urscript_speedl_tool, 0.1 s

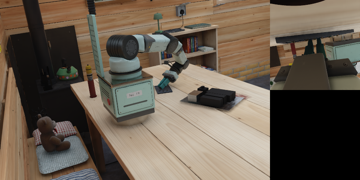R 100 598 1742, -72 50 -48, 56 0 -83, 12. Camera 622, -4 33 94, 99 11 0

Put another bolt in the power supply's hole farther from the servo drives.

speedl(in_tool([0.009, -0.001, 0.005, 0.00, 0.00, 0.00]), a=5)
rq_move(221)
